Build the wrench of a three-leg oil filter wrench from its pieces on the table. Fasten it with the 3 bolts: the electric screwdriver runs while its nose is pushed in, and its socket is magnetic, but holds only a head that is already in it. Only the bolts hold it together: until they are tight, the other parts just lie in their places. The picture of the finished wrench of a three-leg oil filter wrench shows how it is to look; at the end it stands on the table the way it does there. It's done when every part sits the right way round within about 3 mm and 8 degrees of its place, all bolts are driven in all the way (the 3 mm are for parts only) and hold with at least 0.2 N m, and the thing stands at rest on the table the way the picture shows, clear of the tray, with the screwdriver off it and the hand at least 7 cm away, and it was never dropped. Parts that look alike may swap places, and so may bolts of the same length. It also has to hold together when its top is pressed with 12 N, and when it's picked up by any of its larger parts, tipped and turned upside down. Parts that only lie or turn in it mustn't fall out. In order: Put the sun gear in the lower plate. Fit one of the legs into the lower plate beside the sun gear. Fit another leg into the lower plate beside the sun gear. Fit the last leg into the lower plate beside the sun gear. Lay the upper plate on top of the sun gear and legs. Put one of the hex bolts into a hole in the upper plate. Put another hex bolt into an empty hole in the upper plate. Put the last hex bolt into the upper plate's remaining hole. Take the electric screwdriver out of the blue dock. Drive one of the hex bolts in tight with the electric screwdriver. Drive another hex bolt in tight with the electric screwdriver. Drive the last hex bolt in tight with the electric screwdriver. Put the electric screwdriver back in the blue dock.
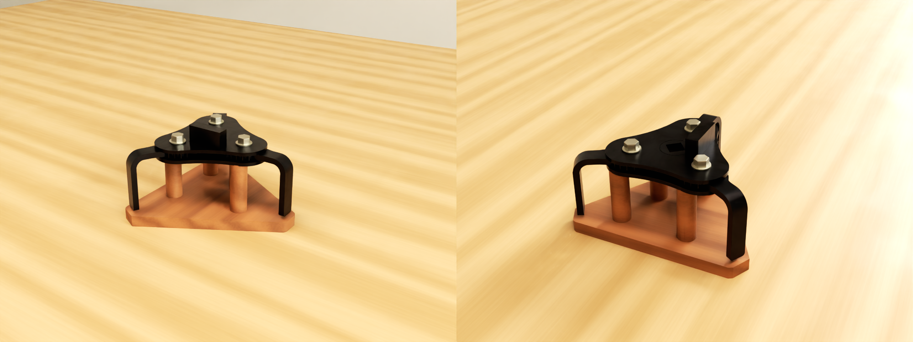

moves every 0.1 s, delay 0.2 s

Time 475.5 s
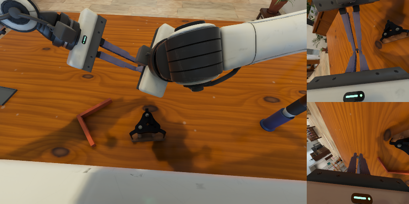C557 R489573328468568565467557425010e585521294 L485575332571567523468559426012e376521273 E504557

R505490490 L480482494
R505486486497501500500 L474480493499500502500
R503486483492503502500 L468480493498500505500
R502496478482507504500e500492498 L461481495497500509500
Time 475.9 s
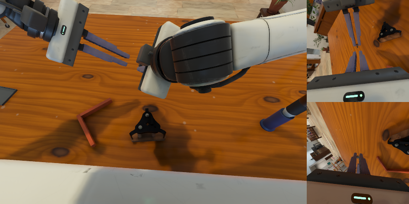C557 R491569324468569564466555424010e586518293 L475567329570568523468558425012e371522264 E504557

R503508472473511505500 L456483497496500513500
R509517464471513504500 L454486498495500516500
R516522457472513503500 L452490500494500518500e503486501
R521523454476512501500 L452490501494500518500
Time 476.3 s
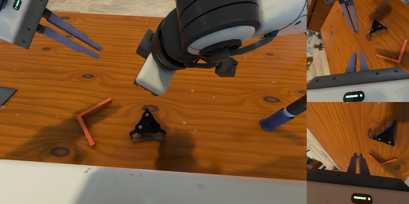C557 R493572312471586542451524416010e587518292 L457559327557580519459548422012e369520259 E504557

R523523455480510500500 L452489502495500517500
R521525457484508499500 L453490502496500514500
R520526462487507498500 L457491501497500510500
R513522475491505499500 L467493500498500507500
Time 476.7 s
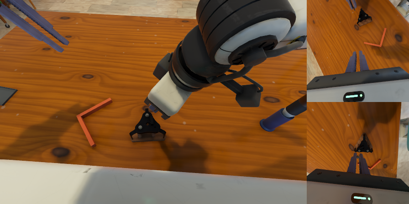C557 R503582292475595517438498422010e593524291 L436555327537592512449531420012e370515260 E504557

R505516488495502499500 L478495500
R501510496498501499500 L489498501
R499505499 L496500501
R500503500
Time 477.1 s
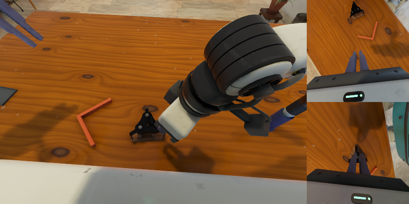C557 R506590285477597510434492425010e595529290 L425552327532594511448527419012e369516259 E504557

R500502500
hold
hold
hold
